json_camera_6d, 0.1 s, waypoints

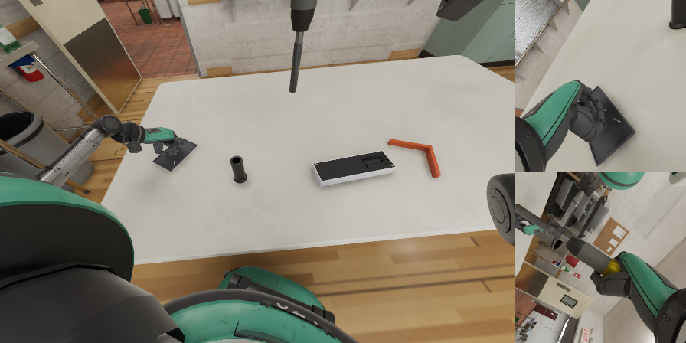R 15 -268 173, -57 -57 59, -81 53 -27, 0, tips 36 65 101, 20 36 71, 5 35 69, -9 32 64, -22 31 60. L -311 -69 655, 8 56 83, -68 63 -36, 0, tips 17 -39 106, 19 -52 108, 6 -44 71, -10 -40 63, -22 -40 57. Base. Head 20 46. Camera 497, -5 -58 -81
{"right": {"position": [0.015, -0.268, 0.173], "rotation": [0.158, 0.630, 0.760, -0.806, 0.527, -0.269], "gripper": 0.000, "thumb": [0.036, 0.065, 0.101], "index": [0.020, 0.036, 0.071], "middle": [0.005, 0.035, 0.069], "ring": [-0.009, 0.032, 0.064], "little": [-0.022, 0.031, 0.060]}, "left": {"position": [-0.311, -0.069, 0.655], "rotation": [0.726, 0.537, -0.430, -0.683, 0.633, -0.364], "gripper": 0.000, "thumb": [0.017, -0.039, 0.106], "index": [0.019, -0.052, 0.108], "middle": [0.006, -0.044, 0.071], "ring": [-0.010, -0.040, 0.063], "little": [-0.022, -0.040, 0.057]}, "base": [0.000, 0.000, 0.000], "head": [0.347, 0.803]}

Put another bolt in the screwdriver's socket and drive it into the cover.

{"right": {"position": [0.015, -0.267, 0.173], "rotation": [0.166, 0.631, 0.758, -0.800, 0.535, -0.270], "gripper": 0.000, "thumb": [0.034, 0.070, 0.099], "index": [0.022, 0.044, 0.056], "middle": [0.005, 0.045, 0.057], "ring": [-0.010, 0.042, 0.052], "little": [-0.022, 0.039, 0.047]}, "left": {"position": [-0.310, -0.071, 0.649], "rotation": [0.733, 0.530, -0.426, -0.676, 0.639, -0.368], "gripper": 0.000, "thumb": [0.017, -0.039, 0.106], "index": [0.019, -0.051, 0.108], "middle": [0.006, -0.043, 0.071], "ring": [-0.010, -0.040, 0.063], "little": [-0.021, -0.040, 0.057]}, "base": [0.000, 0.000, 0.000], "head": [0.343, 0.804]}
